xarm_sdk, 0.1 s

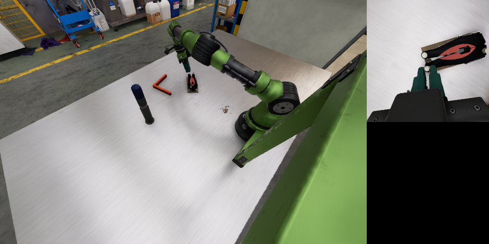R 498 -52 65, -26 -20 -95, -67 75 3, 11. Camera 29 451 532, 38 -38 -84, -70 -71 0
arm.set_servo_cartesian([498.3, -51.5, 65.3, 178.2, -19.0, -137.6])
arm.set_gripper_position(95)

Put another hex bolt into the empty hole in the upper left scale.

arm.set_servo_cartesian([500.0, -52.5, 62.2, 178.7, -21.4, -151.5])
arm.set_gripper_position(0)
